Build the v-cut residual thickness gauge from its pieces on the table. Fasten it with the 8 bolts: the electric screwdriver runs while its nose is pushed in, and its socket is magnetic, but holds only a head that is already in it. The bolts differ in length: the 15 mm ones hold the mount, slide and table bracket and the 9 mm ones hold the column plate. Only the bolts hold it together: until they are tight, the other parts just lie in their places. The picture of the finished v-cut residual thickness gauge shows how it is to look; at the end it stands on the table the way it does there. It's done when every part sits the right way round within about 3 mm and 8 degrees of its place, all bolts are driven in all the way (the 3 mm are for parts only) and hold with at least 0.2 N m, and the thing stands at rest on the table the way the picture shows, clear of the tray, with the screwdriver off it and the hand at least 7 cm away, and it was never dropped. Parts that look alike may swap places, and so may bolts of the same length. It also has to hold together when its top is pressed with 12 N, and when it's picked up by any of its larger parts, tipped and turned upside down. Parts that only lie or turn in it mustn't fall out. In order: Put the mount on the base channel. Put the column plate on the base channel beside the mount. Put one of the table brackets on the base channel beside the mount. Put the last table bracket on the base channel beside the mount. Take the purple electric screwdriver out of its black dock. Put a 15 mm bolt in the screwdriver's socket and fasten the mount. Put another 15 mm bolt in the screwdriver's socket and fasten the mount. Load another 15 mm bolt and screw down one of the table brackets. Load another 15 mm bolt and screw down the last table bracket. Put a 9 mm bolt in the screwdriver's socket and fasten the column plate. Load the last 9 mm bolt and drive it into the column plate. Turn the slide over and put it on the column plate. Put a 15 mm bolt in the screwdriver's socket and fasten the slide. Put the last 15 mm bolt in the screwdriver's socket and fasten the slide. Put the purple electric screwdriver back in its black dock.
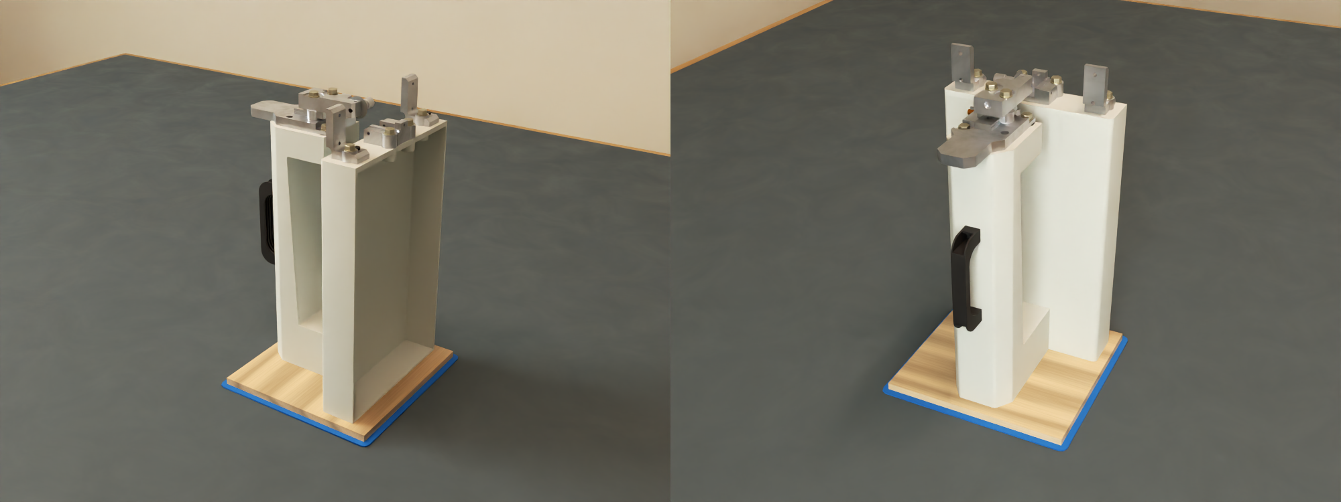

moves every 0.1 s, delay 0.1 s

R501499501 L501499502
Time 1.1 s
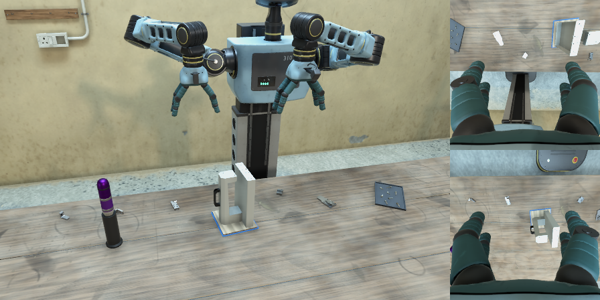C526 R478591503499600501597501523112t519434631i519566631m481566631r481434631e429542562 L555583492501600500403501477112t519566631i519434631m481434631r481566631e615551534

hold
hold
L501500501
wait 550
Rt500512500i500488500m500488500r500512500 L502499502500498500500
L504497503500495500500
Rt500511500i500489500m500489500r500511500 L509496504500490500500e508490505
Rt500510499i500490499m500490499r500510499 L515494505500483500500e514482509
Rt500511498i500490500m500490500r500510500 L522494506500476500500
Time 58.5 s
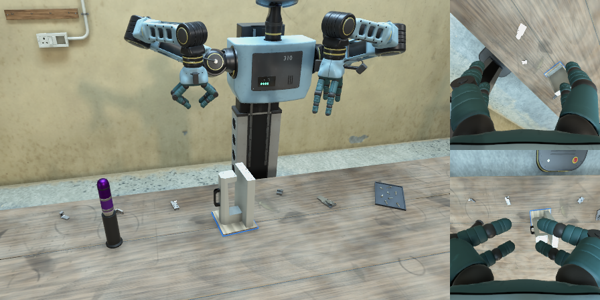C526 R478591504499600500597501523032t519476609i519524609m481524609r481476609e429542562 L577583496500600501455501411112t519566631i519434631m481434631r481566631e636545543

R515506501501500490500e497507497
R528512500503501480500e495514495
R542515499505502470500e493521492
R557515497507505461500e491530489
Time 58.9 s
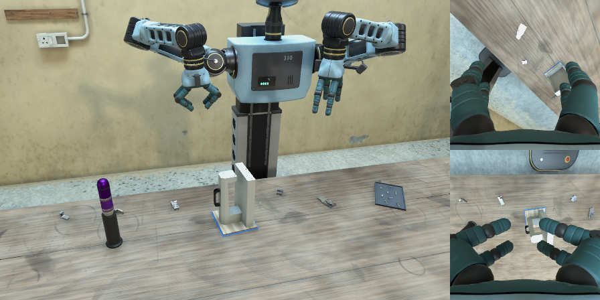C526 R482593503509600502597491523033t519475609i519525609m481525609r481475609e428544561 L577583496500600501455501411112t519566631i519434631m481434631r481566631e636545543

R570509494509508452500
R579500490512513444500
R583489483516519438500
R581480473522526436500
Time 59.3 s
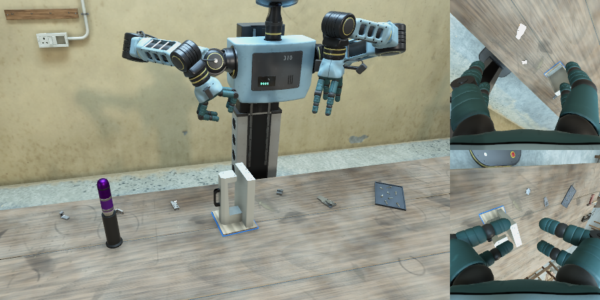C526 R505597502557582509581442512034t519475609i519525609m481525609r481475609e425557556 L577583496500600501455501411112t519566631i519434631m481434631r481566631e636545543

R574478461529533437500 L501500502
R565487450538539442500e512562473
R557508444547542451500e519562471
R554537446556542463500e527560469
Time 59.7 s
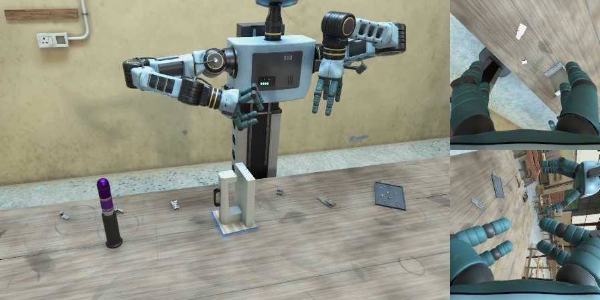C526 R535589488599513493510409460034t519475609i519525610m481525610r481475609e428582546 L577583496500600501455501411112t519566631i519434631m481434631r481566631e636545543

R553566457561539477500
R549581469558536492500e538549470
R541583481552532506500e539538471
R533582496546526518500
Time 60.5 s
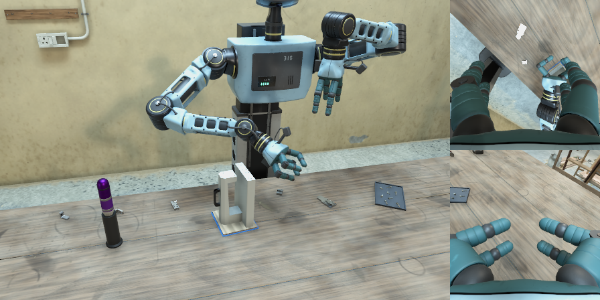C526 R560635474571549450451483414034t519475609i519525610m481525610r481475609e449604528 L577583497500600501455501411112t519566631i519434631m481434631r481566631e636545543

R499547562528494535500
R493535559523491533500
R489524552519491530500e529498482
R488516543515491526500
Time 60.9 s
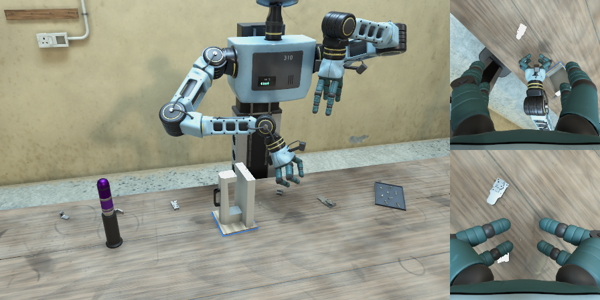C526 R560654495545586475460495409034t519475609i519525610m481525610r481475609e460607522 L577583497500600501455501411112t519566631i519434631m481434631r481566631e636545543

R488509532511492520500
R491505522508494514500
hold
R498500505
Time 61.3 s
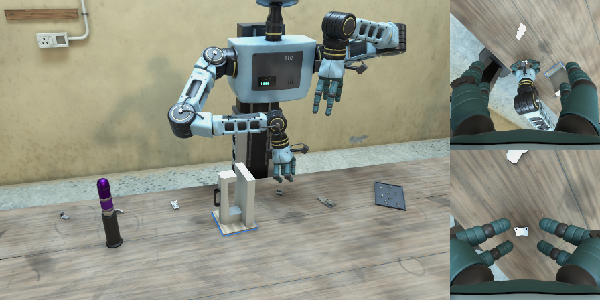C526 R555659509522597493470500404034t519475609i519525610m481525610r481475609e468606518 L577583497500600501455501411112t519566631i519434631m481434631r481566631e636545543

hold
hold
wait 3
R500502501
R500505501
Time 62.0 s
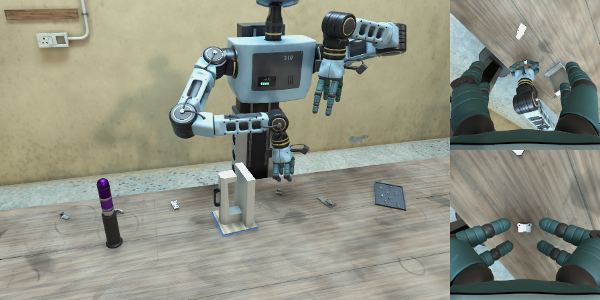C526 R555659509520598494471500404034t519475609i519525610m481525610r481475609e468606518 L577583497500600501455501411112t519566631i519434631m481434631r481566631e636545543

R500510501
R500514501
R500518501
R500520501
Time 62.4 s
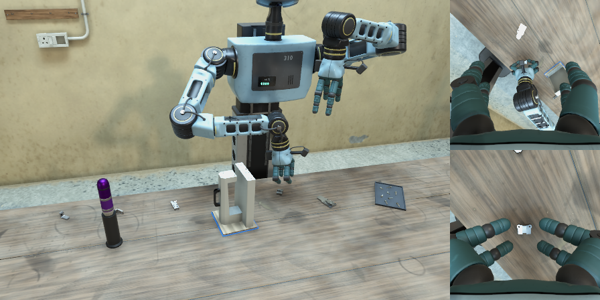C526 R555662509520598494471500404034t519475609i519525610m481525610r481475609e468607518 L577583497500600501455501411112t519566631i519434631m481434631r481566631e636545543

R500517501
R500512502
R500507501499500500500
hold
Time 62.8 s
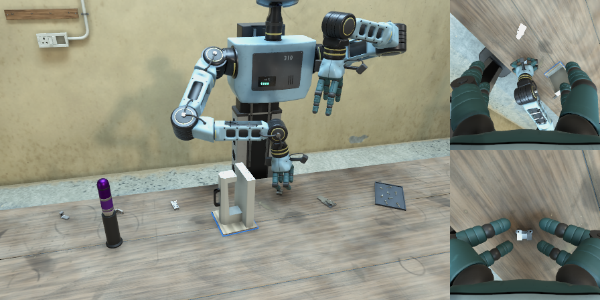C526 R555668509520598494471500404034t519475609i519525610m481525610r481475609e468609519 L577583497500600501455501411112t519566631i519434631m481434631r481566631e636545543

hold
hold
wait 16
R501501501
R501503501501500500500
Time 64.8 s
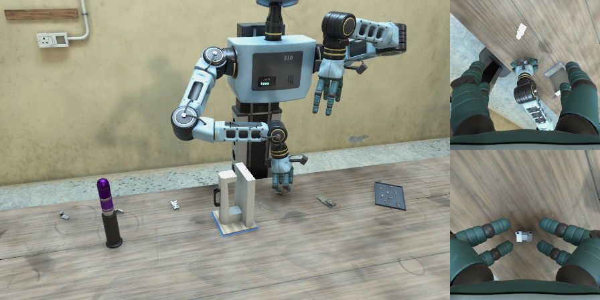C526 R555669509520598493471500404034t519475609i519525610m481525610r481475609e468609520 L577583497500600501455501411112t519566631i519434631m481434631r481566631e636545543

R501507501
R501510501501500500500
R501512501501500500500
R501510501
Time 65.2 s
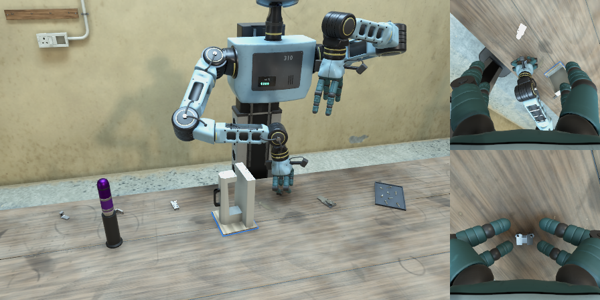C526 R555672509520598495471501404034t519475609i519525610m481525610r481475609e469610520 L577583497500600501455501411112t519566631i519434631m481434631r481566631e636545543

R500507501
hold
R500501501
R500500501
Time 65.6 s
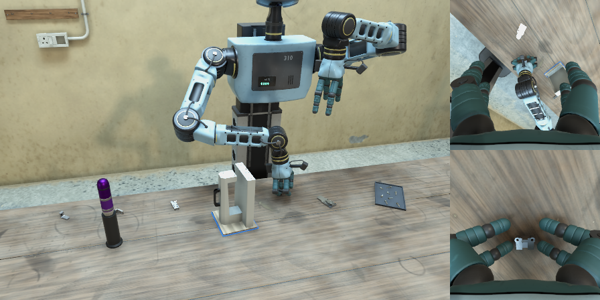C526 R555674509520598495471501404034t519475609i519525610m481525610r481475609e469611521 L577583497500600501455501411112t519566631i519434631m481434631r481566631e636545543

Rt500505500i500495500m500495500r500505500
hold
Rt500505500
Rt500505500i500495500m500495500r500505500
Rt500505500i500495500m500495500r500505500
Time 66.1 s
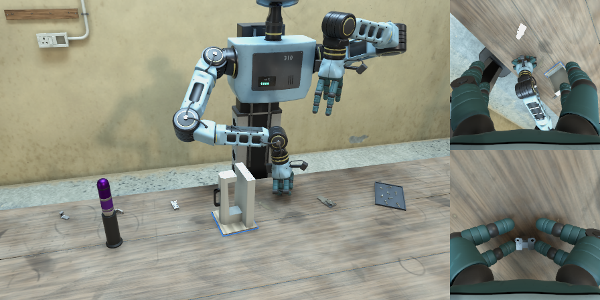C526 R555674509520598495471501404022t519481609i519520609m481520609r481480609e469611521 L577583497500600501455501411112t519566631i519434631m481434631r481566631e636545543

Rt500505500i500495500m500495500r500505500
Rt500505500i500495500m500500499r500500499
Rt500505500i500495500
Rt500505500i500495500
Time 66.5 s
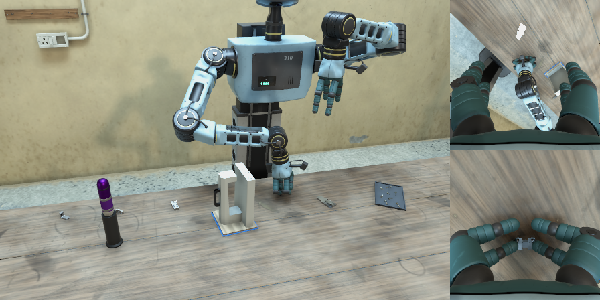C526 R555674509520598495471501404010t519488609i519514609m481518609r481482609e469611521 L577583497500600501455501411112t519566631i519434631m481434631r481566631e636545543

Rt500505500i500495500
Rt500505500i500495500
Rt500505500i500495500
Ri500495500
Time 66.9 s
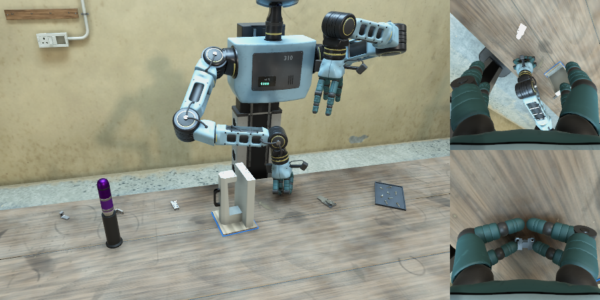C526 R555674509520598495471501404000t519493609i519509609m481518609r481482609e469611521 L577583497500600501455501411112t519566631i519434631m481434631r481566631e636545543

Rt500501498i500498498m500497499r500502499
Rt500503497i500495496m500494498r500506498
hold
hold
Rm500494497r500506497
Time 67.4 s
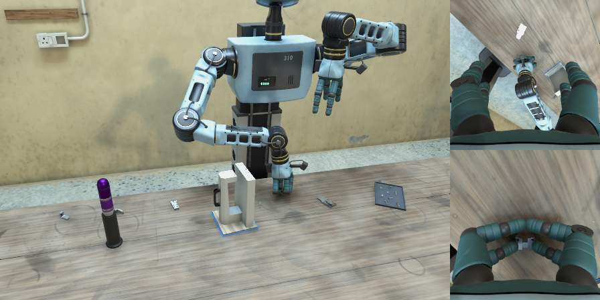C526 R555674509520598495471501404000t519495608i519506608m481517609r481483609e469611521 L577583497500600501455501411112t519566631i519434631m481434631r481566631e636545543

Rt500503498i500495497
Ri500494496m500493496r500507496
Rt500504498m500492496r500508496
Rt500504497i500494495m500492495
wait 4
R500499501
R500498501e500497497
R500497501
R500497501r500508495
R500496501
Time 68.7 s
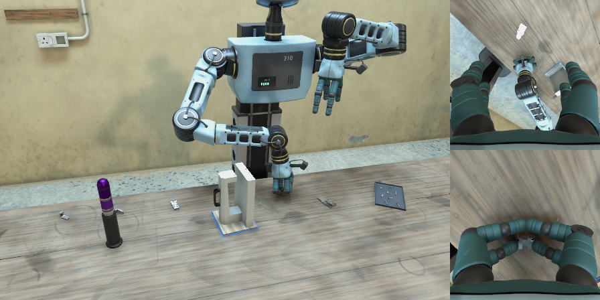C526 R555673509520598495471501404000t519495608i519506608m481517609r481483609e469610520 L577583497500600501455501411112t519566631i519434631m481434631r481566631e636545543

R500496501
R500494500
R500493500
R500494500
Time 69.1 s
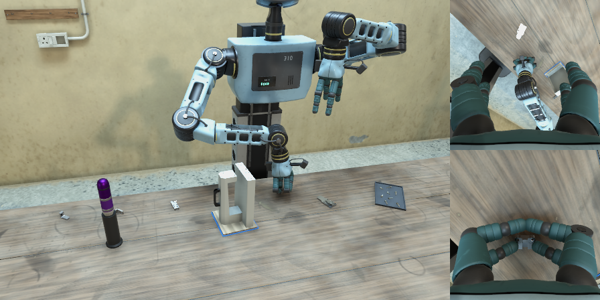C526 R555671509520598495471501404000t519495608i519506608m481517609r481483609e469610520 L577583497500600501455501411112t519566631i519434631m481434631r481566631e636545543

R500496501
hold
hold
hold
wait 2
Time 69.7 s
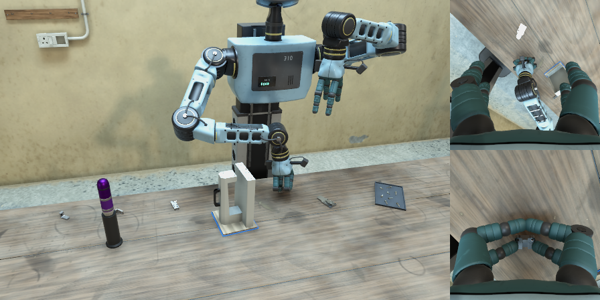C526 R555670509520598495471501404000t519495608i519506608m481517609r481483609e469609519 L577583497500600501455501411112t519566631i519434631m481434631r481566631e636545543

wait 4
R500499501
R500497501
R500494501500499500500
R499489500500497500500
R497485498500496500500
R495481496500495501500
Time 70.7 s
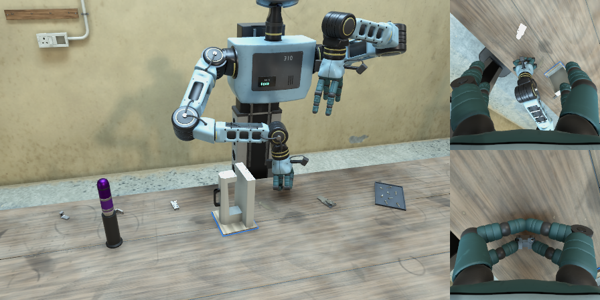C526 R555668509520598495473501404000t519495608i519506608m481517609r481483609e469608519 L577583497500600501455501411112t519566631i519434631m481434631r481566631e636545543

R493476494500494501500
R491471492500492501500m500493496r500507496
R488468490501491501500t500504497i500493495m500497499r500503499
R486465487501490501500t500505497
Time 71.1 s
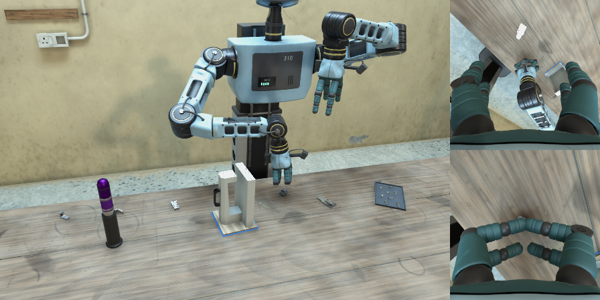C526 R553660507520598497480501402000t519495608i519506608m481510605r481490605e466604517 L577583497500600501455501411112t519566631i519434631m481434631r481566631e636545543

R483465485501489502500m500499501
R481466483501488502500
R480467481500488502500i500492495e488478496
R479468480500488502500
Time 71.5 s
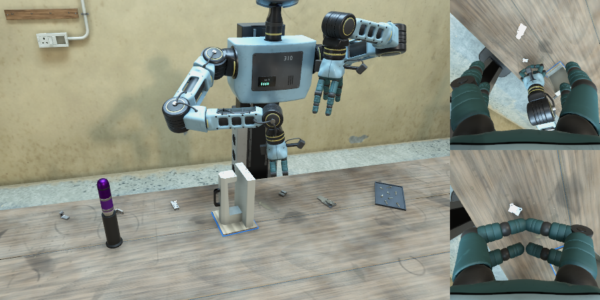C526 R547648501519598500493502400000t519496608i519506608m481509605r481491605e462597516 L577583497500600501455501411112t519566631i519434631m481434631r481566631e636545543

R478468479500488502500
R476469478501488502500t500505497i500492495
R475470477501488502500
R475472477500488501500m500499500
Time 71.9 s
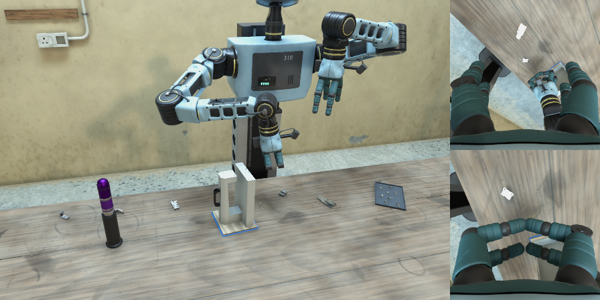C526 R540638494517599503506502400000t519495608i519506609m481509605r481491605e458592515 L577583497500600501455501411112t519566631i519434631m481434631r481566631e636545543

R475474477500488501500r500501501
R475477477500489502500
R477481479500490502500
R479486481500491502500r500501500
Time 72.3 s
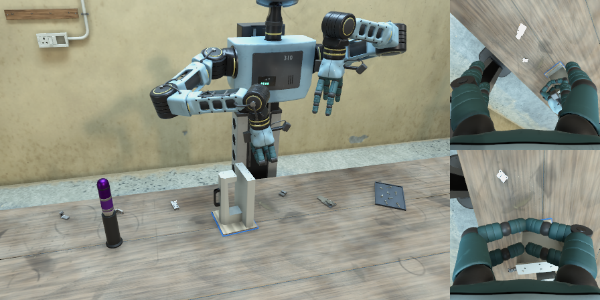C526 R530628485515599506522502402000t519496609i519506609m481508605r481492605e455586516 L577583497500600501455501411112t519566631i519434631m481434631r481566631e636545543

R482491484500492501500i500491495
R484495486500493501500
R487498489499495501500
R490501492499496501500i500491494
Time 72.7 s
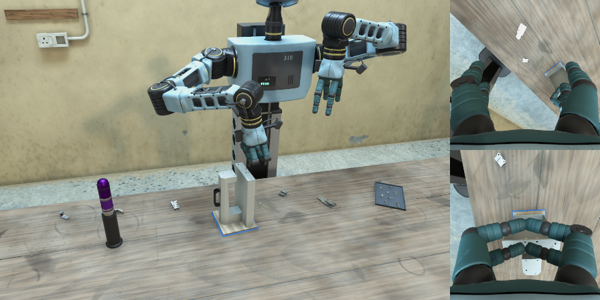C526 R524625479514599507531503405000t519495609i519506610m481508605r481492605e453585516 L577583497500600501455501411112t519566631i519434631m481434631r481566631e636545543

R494502495
R497504498500498501500
R499503500
R500503501
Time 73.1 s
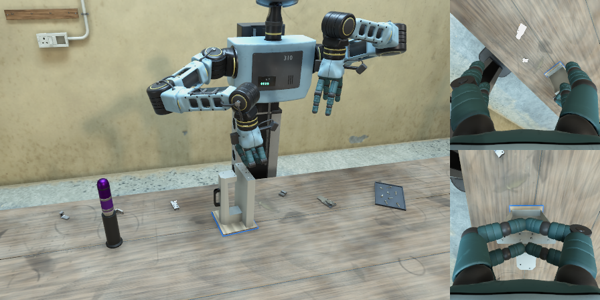C526 R521626477512599507534502406000t519495609i519506610m481508605r481492605e453585516 L577583497500600501455501411112t519566631i519434631m481434631r481566631e636545543

hold
hold
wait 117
Rt500506496i500490493m500498499r500502499
R504500504500502500500t500509492i500485487m500493494r500507494
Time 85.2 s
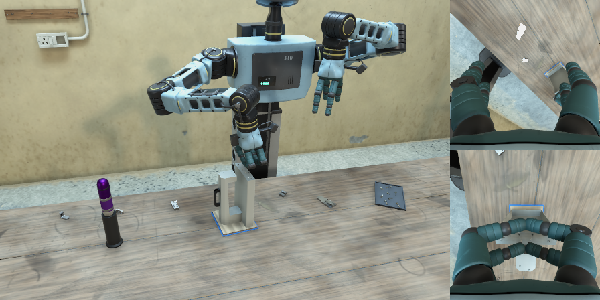C526 R521627477512599507534503406000t519495609i519506610m481508605r481493605e453585516 L577583497500600501455501411112t519566631i519434631m481434631r481566631e636545543

R508501508499505500500t500511490i500482483m500490492r500510492
R516505515499509500500t500505494i500489489m500496496r500504496
R523509520499513500500t500492499i500505497m500508503r500492503
R531515526499518499500t500481501i500517500m500518505r500482505
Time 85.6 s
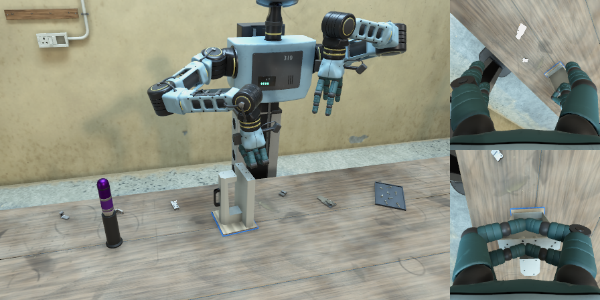C526 R526629481512599505526502403000t519494608i519505608m481507604r481493604e454586516 L577583497500600501455501411112t519566631i519434631m481434631r481566631e636545543

R536522528498521499500i500518501m500518505r500482505e512511495
R538528531498523499500t500487502i500516502
R537532531498524498500i500508501
R536534531499524497500m500503501
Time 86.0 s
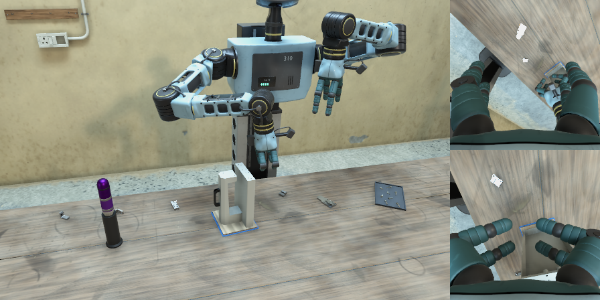C526 R538638490514599500499500400031t519476610i519523609m481524609r481477609e459591514 L577583497500600501455501411112t519566631i519434631m481434631r481566631e636546543

R534536530499524497500t500499500
R532540529499524497500
R530542528498524497500
R526544524498522497500
